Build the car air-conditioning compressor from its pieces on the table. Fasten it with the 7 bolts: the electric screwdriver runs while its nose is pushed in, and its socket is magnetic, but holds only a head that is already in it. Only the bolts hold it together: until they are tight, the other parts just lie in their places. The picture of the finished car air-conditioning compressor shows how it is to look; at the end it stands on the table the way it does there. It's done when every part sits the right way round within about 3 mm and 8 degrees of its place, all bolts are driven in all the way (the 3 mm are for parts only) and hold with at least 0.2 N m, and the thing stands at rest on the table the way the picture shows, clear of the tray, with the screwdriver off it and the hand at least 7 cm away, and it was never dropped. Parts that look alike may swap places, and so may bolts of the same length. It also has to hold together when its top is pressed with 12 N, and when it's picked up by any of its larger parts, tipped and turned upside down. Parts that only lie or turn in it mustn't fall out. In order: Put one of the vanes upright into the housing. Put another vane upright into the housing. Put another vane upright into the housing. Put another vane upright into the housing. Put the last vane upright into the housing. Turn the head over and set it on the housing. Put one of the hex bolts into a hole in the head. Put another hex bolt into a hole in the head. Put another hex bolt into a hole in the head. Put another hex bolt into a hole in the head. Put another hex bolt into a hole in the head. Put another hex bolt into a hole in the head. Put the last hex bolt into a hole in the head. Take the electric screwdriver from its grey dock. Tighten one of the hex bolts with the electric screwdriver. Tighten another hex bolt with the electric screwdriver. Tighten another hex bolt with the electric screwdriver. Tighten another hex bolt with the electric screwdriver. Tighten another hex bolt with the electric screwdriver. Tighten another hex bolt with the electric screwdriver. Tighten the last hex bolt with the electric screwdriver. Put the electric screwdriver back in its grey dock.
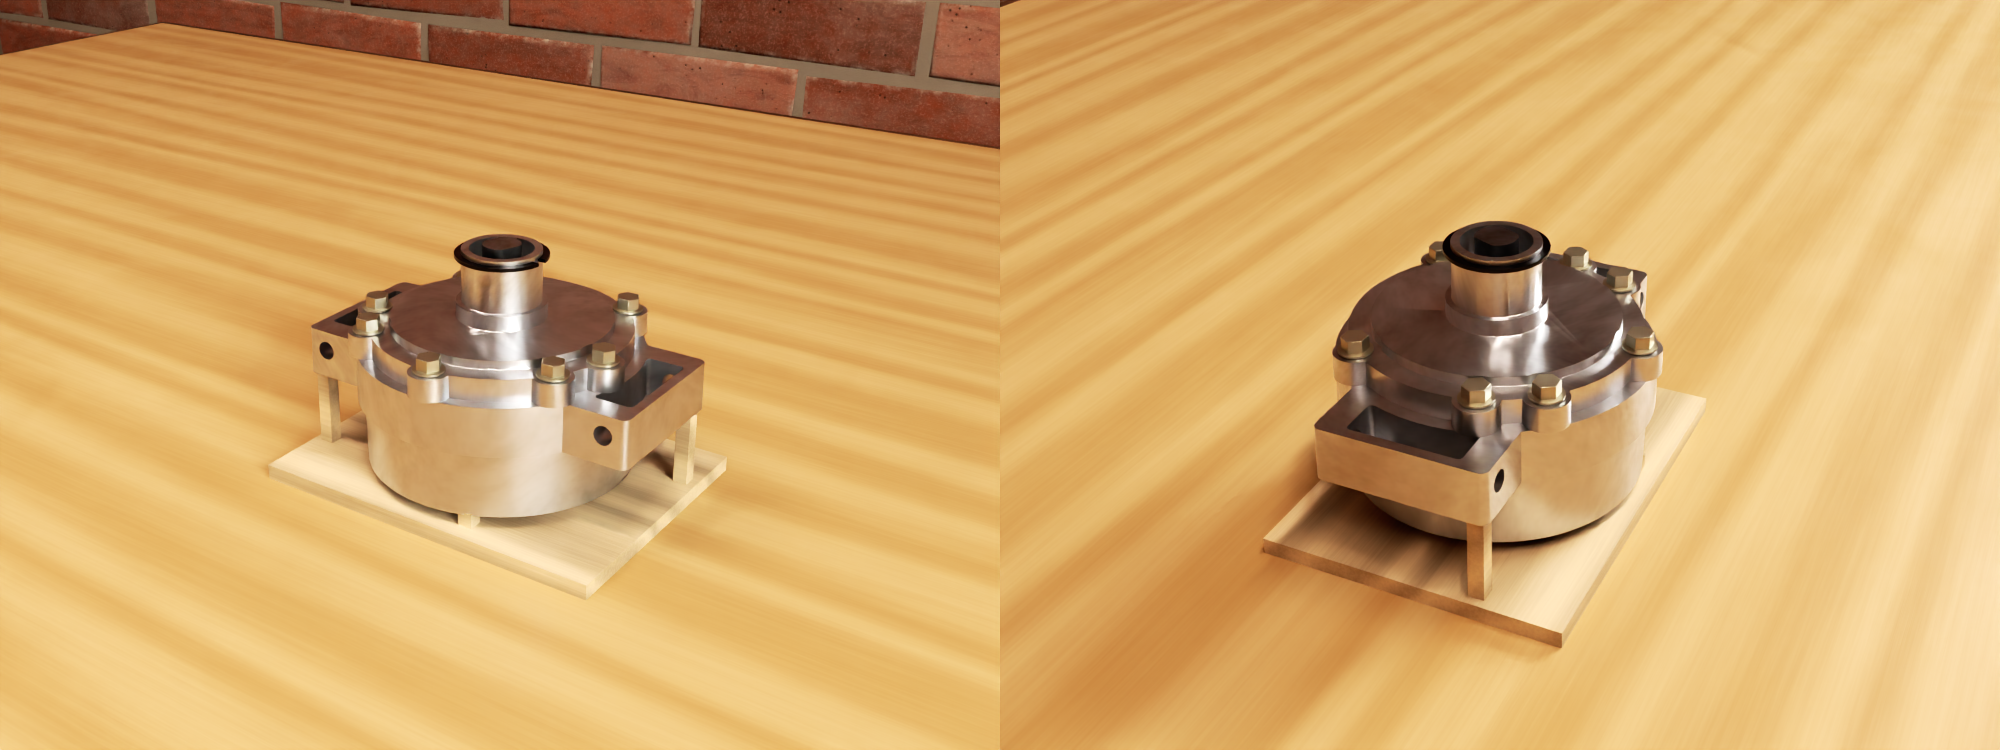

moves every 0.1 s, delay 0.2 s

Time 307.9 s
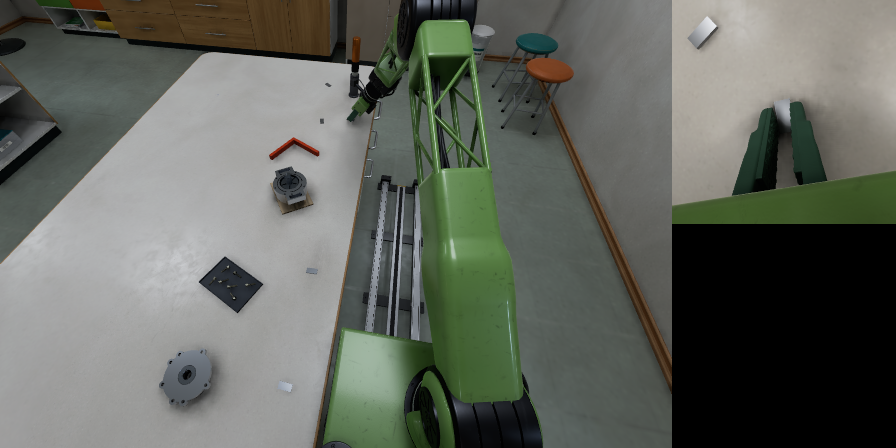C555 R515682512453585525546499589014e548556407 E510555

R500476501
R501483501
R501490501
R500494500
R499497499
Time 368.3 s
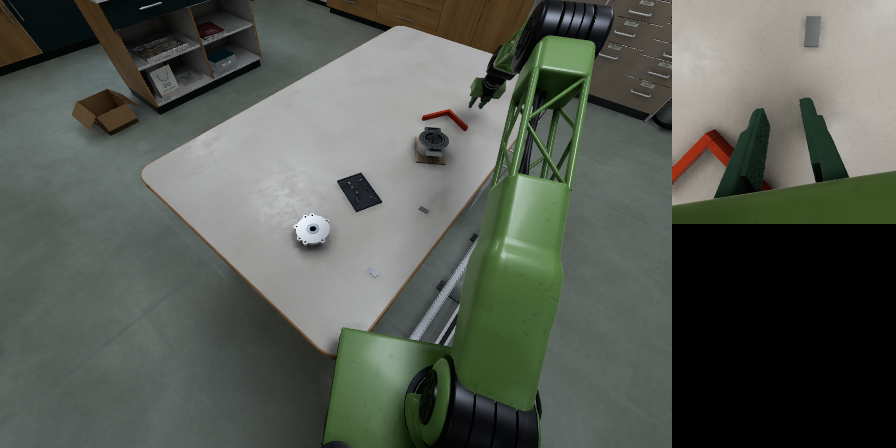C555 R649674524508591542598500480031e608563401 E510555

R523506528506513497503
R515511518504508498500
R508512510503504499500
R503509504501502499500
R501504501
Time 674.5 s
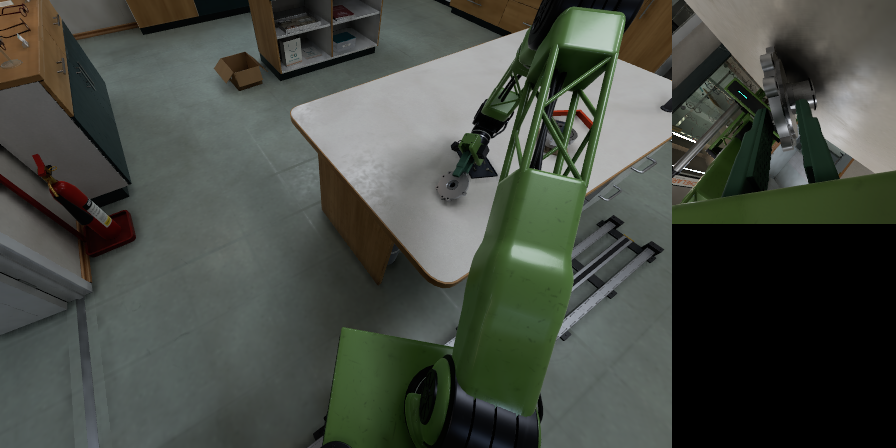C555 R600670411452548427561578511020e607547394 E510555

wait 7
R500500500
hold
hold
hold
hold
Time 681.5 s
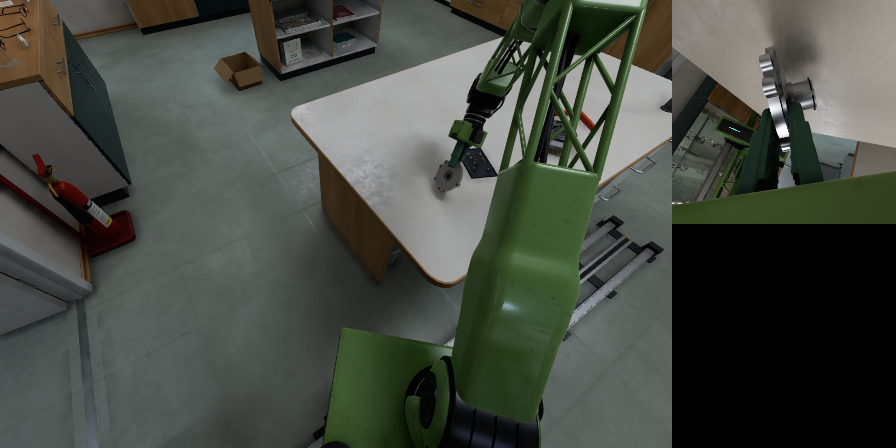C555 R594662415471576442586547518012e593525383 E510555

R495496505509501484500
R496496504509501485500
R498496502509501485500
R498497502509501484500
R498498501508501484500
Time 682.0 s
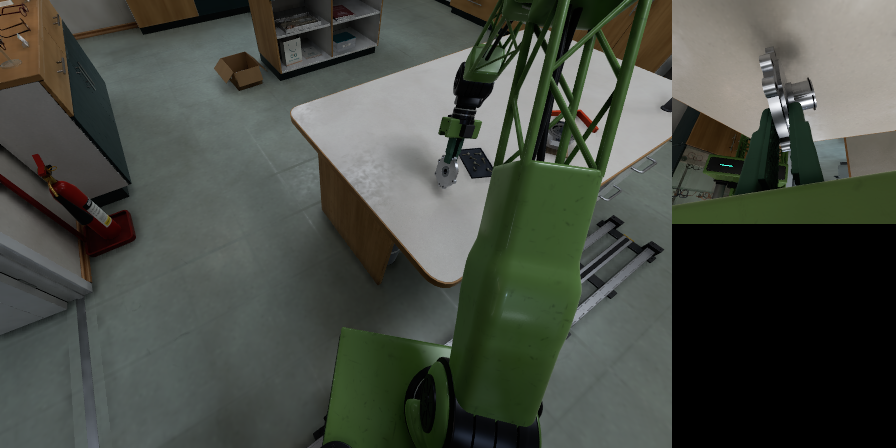C555 R592660418493590456596517520012e581513375 E510555

R499498501509500484500
R500499501509500484500
R500499501509499484500
R500500502508499485500
R500501502508499485500
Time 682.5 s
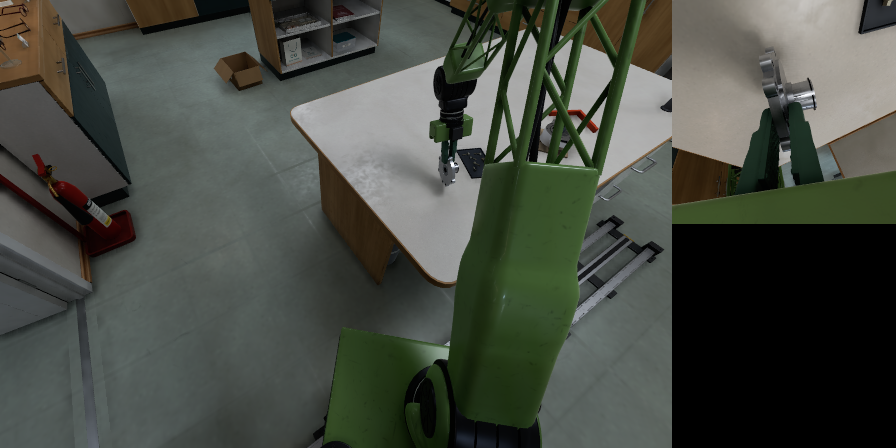C555 R591659419520594472597485519012e570506370 E510555

R500503502509498484500
R500504500509498483500
R501504500508498484500
R502505502508497484500
R502506502508496483500
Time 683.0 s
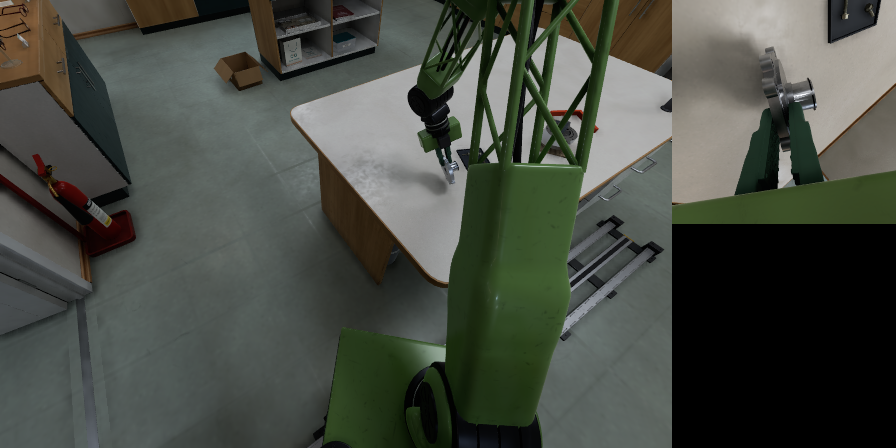C555 R591661419546588488588456516012e560505369 E510555

R501508502507496483500
R501508502507496484500
R500507501508496483500
R499506501507495483500
R499507502506495484500
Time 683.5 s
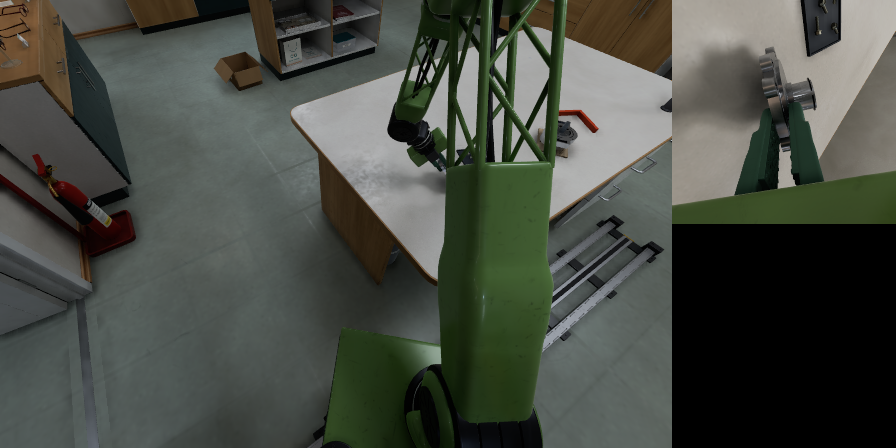C555 R592665420570572503571431514012e550512376 E510555

R500508502505496488500
R499510502504497492500
R499510500502499495500
R499508500
R500504500
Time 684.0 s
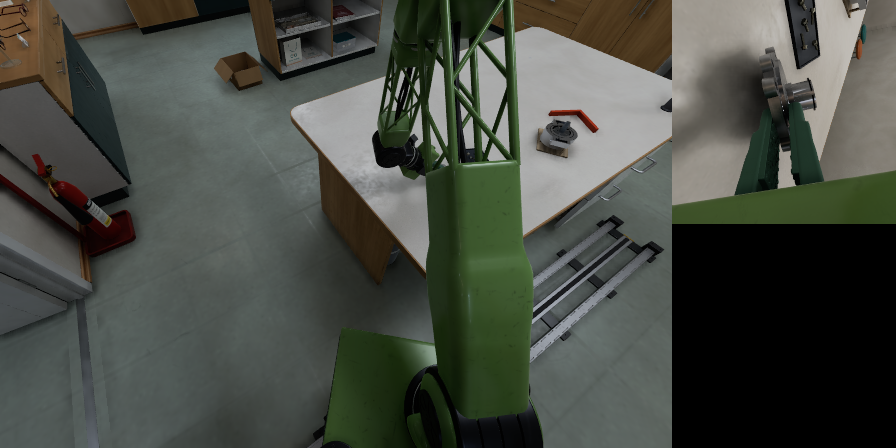C555 R591669420584553515552415510011e541523386 E510555

hold
hold
hold
hold
hold
hold
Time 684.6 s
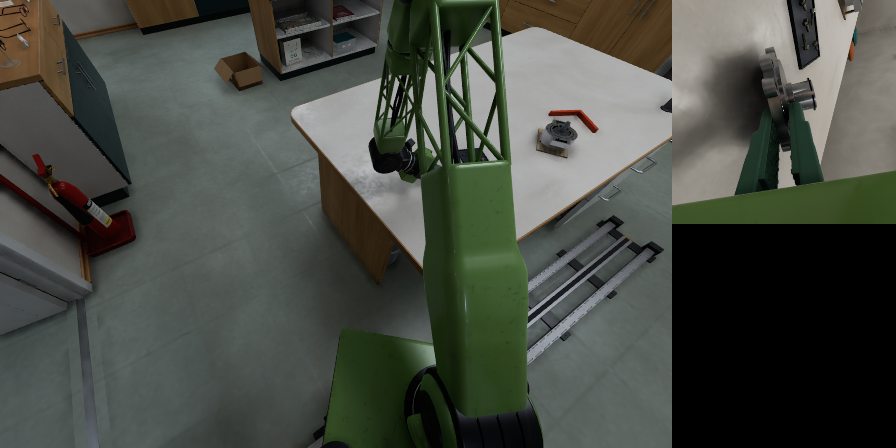C555 R591671420585550516549413509011e540526388 E510555

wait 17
R501502500500500501517
R500502499
R498502498500500502536
R497500498
R497500499500500501527
R497500499
R498499499499500500514
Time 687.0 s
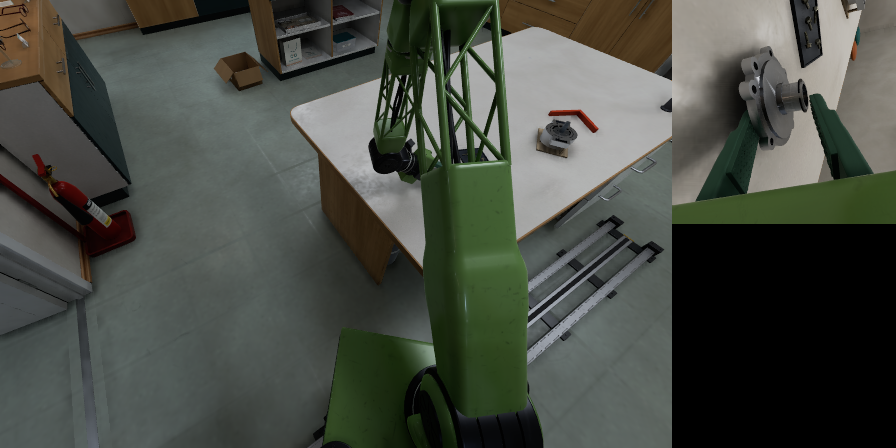C555 R591672420585551516550414509049e539526388 E510555

R499500499498500505500
R499502500498500512510
R499503500497500517500
R498504500496500519511
R501504500496500520500
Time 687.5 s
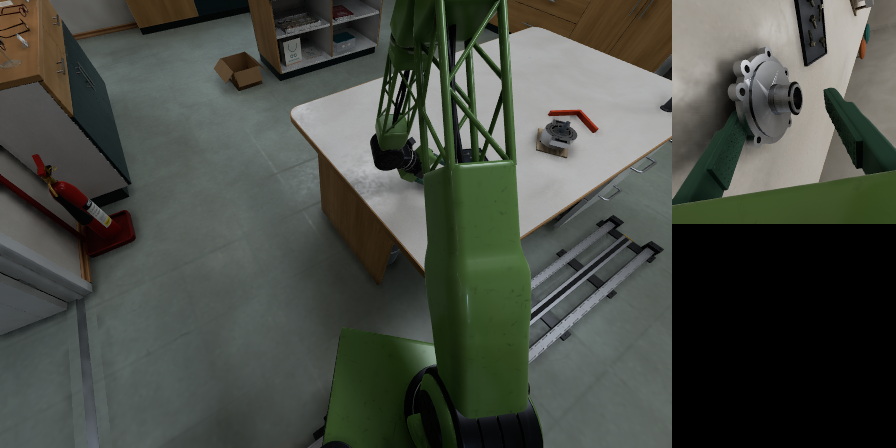C555 R590671420581557515556418510082e541522385 E510555

R501505500496499521509
R501506500496499520500
R500507500497500520500
R500508501497500519500
R500507500497500518500
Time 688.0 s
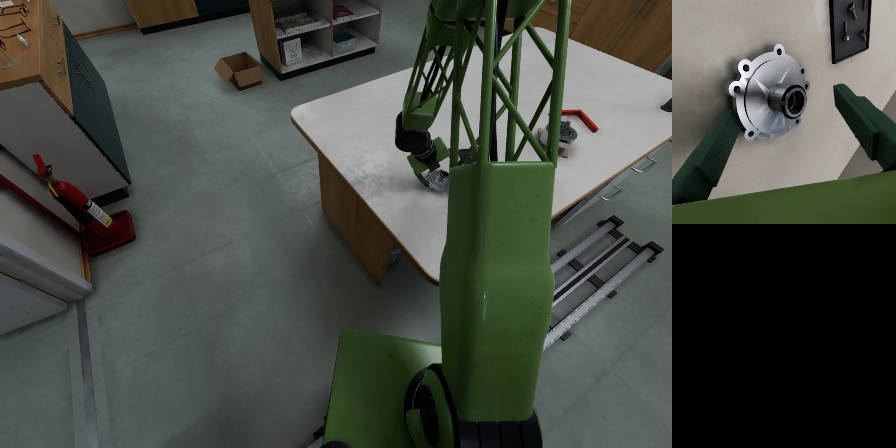C555 R590672420557582511580442515098e554511376 E510555

R496507500497500515500
R494505499498500513500
R496495499499500508500
R500484499500501504497
R501477499500504502500
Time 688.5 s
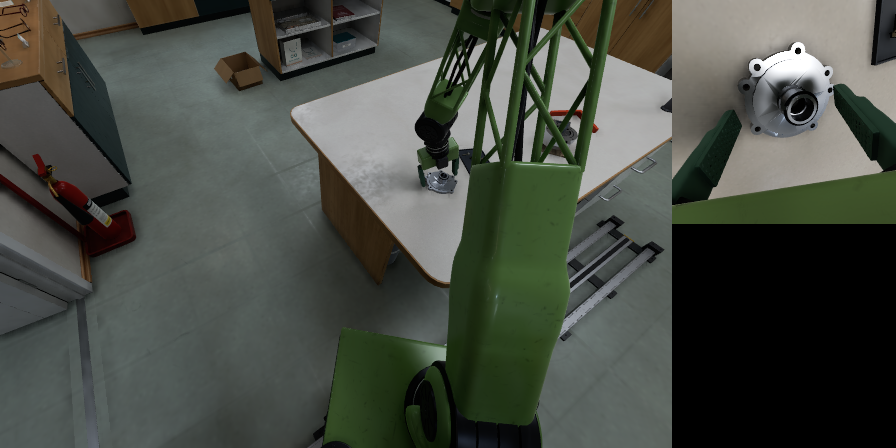C555 R589676420531595506593469517097e566509373 E510555

R501477500499509503496
R500484500499514504500
R501493499500516505494
R501498499500517505500
R502499499500518505494
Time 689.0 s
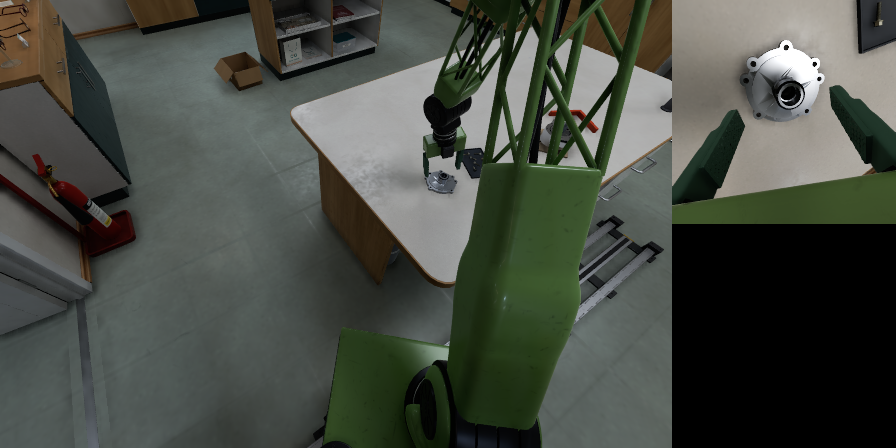C555 R589666420525597503597475505089e567502366 E510555

R502498500500518505500
R503498501501517505495
R502498500502517505500
R501499500502517505494
R502499500502517505500
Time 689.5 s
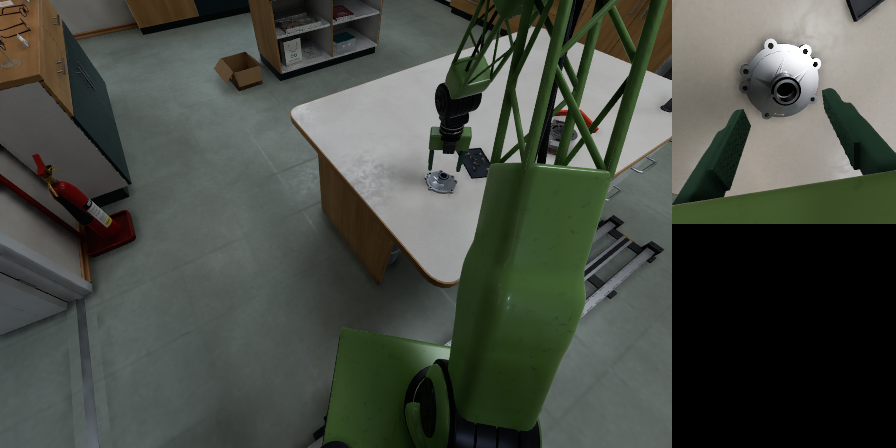C555 R590665420516599497595484474076e572502365 E510555

R502499501502518505495
R502498501502518504500
R501499502503517504494
R501500502503516504500
R502500501503515504500
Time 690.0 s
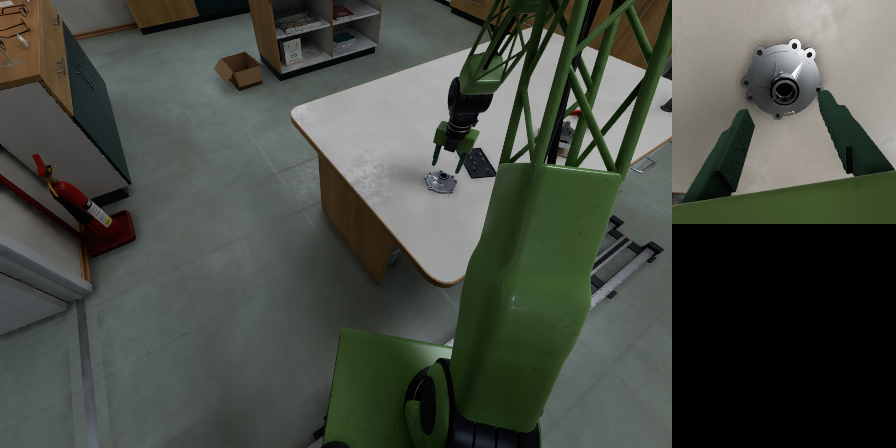C555 R591664420506600497582493444066e576502364 E510555

R501505502502511503500
R501511501502507501500
R501513501
R501507500500501500500
R500502500
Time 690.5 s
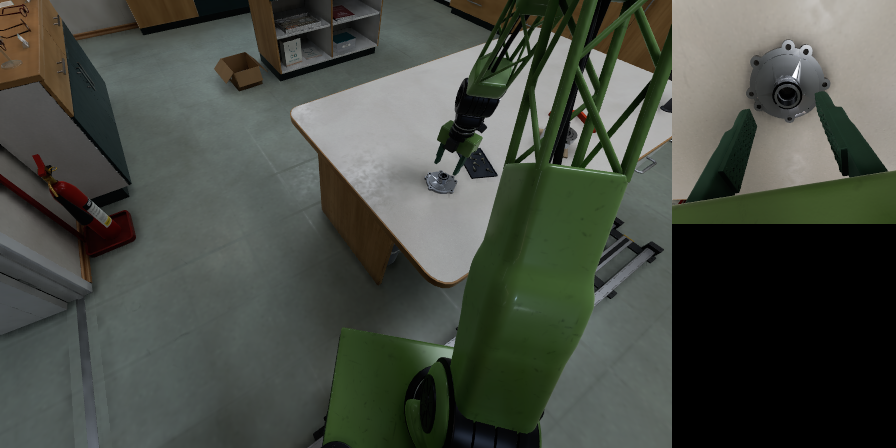C555 R592666421500600501567500426061e579503364 E510555

hold
hold
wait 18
R500501500500500500494
R500505499
R500511498500500500495
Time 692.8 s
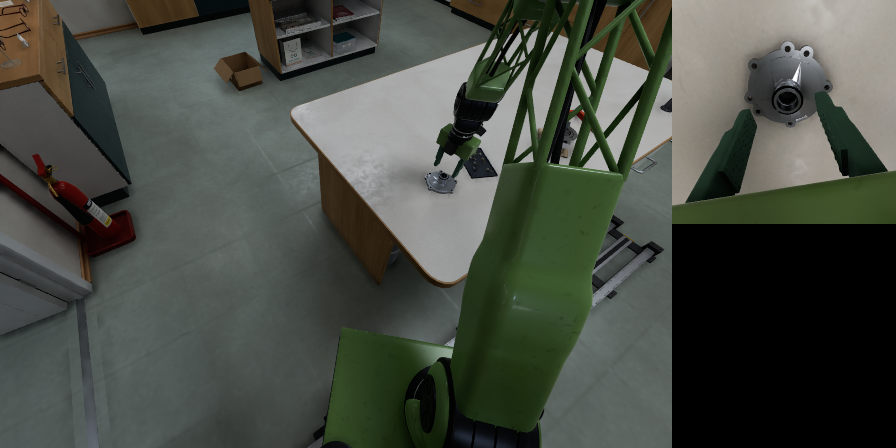C555 R592668421500600501566500425060e580504365 E510555

R500515498
R500516498500500500496
R500514499
R500511499
R500508500
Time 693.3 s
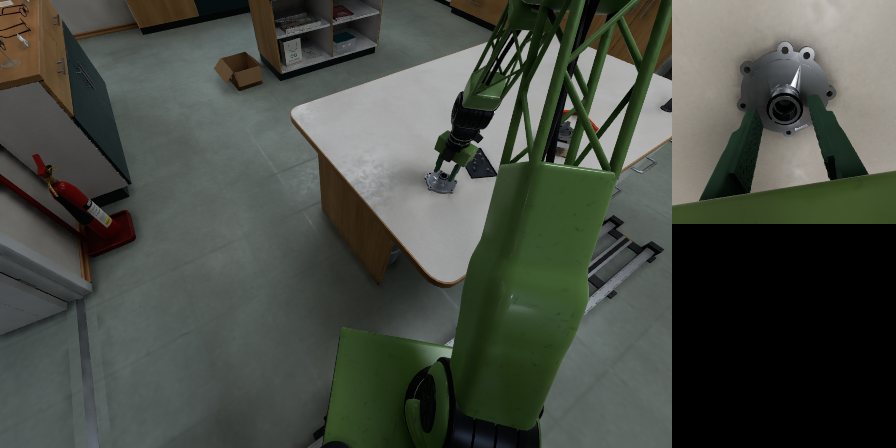C555 R592674420500600501566500425047e581507369 E510555

R500505500
R500503500
hold
hold
R500499500500500500460
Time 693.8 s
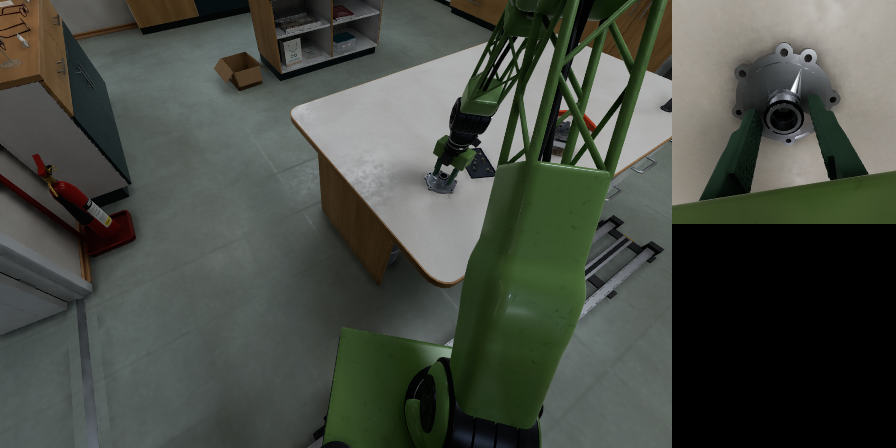C555 R592678420500600501566500425046e581510372 E510555

R500499500500500500460
R500500500500500500460
R500500500500500500490
R500500500500500500490
R500500500500500500490
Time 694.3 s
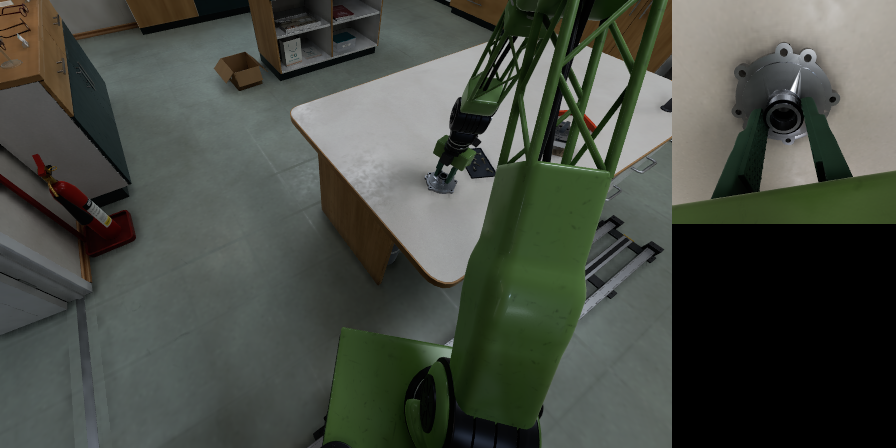C555 R592677420500600501566500425034e581510372 E510555

hold
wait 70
R501494500
R501486500
R500477501
R499473501
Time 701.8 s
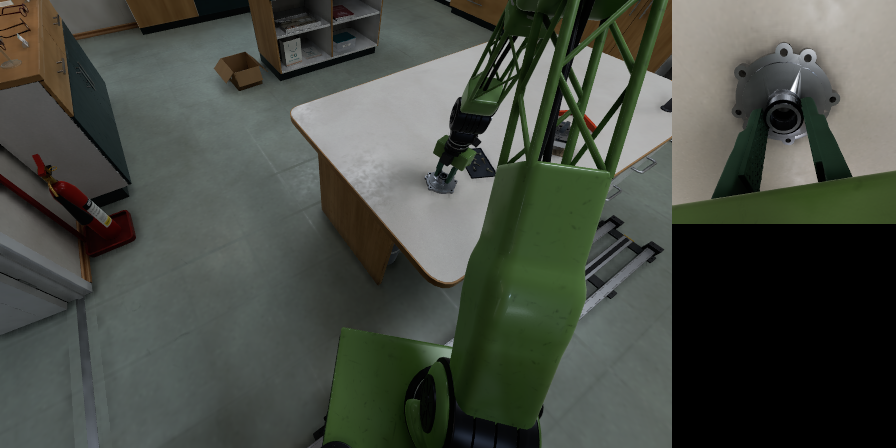C555 R593677420500600501566500425034e581509371 E510555

R500475500
R500482500
R501490500
R501494500
R501496500
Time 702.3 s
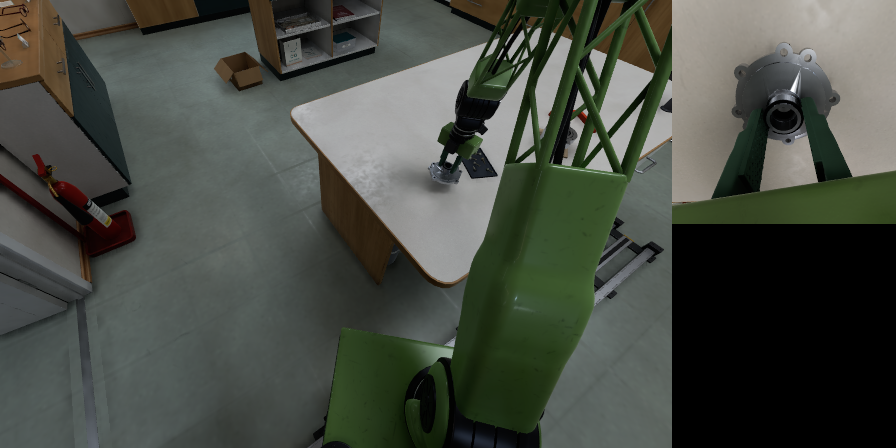C555 R592665420500600501566500425034e580502363 E510555

R500498500
hold
hold
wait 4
B503496494
B512486480
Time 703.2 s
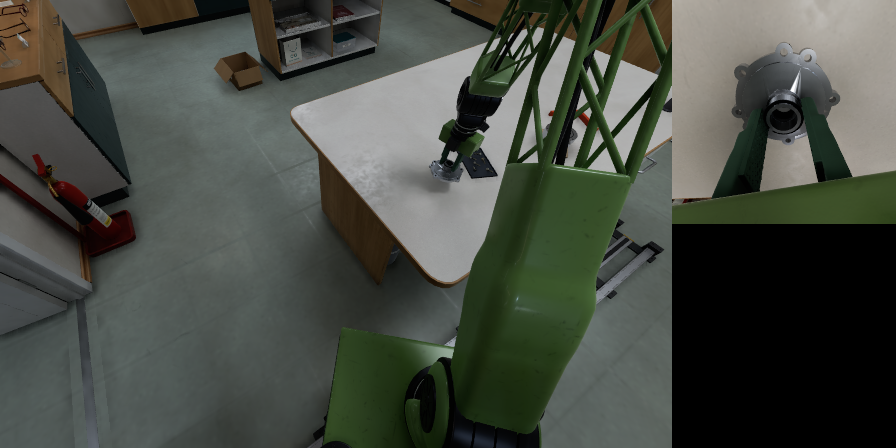C555 R593664420500600501566500425034e579501362 E510555

B523475463
B530467451
B531467450
B527475459
B517486476
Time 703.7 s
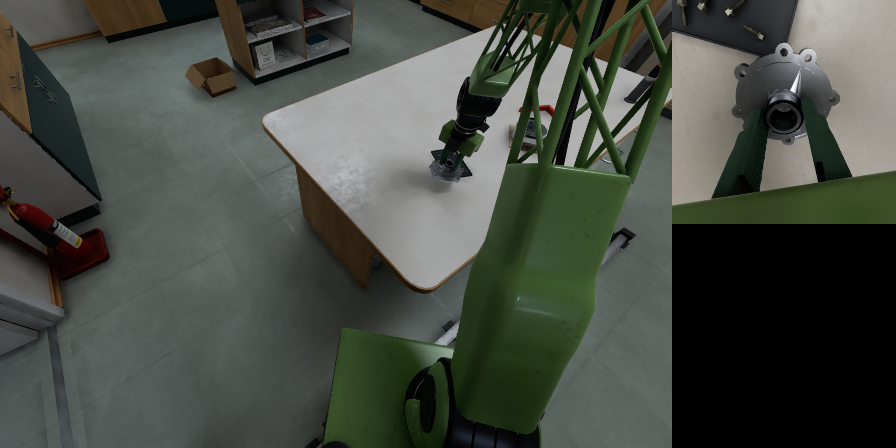C555 R593664420500600501566500425034e580501362 E510555

hold
hold
hold
hold
hold
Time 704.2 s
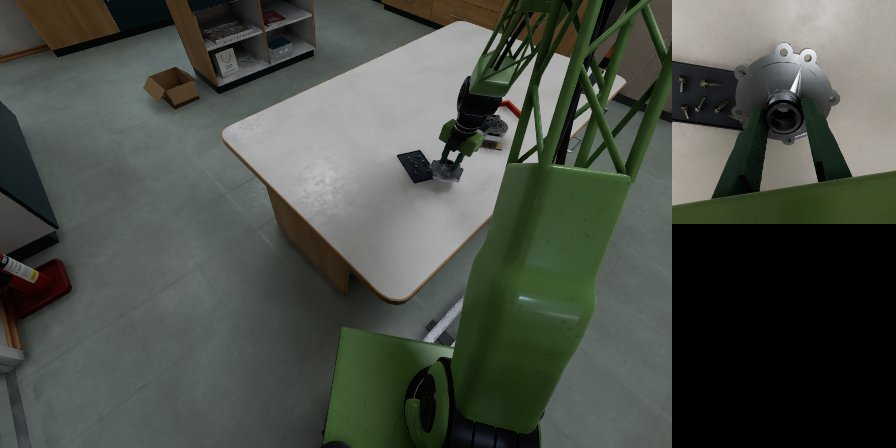C555 R593664420500600501567500425034e580501362 E510555

hold
hold
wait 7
R503498504500497500500
R507496508500493500500
R513495513500488500500
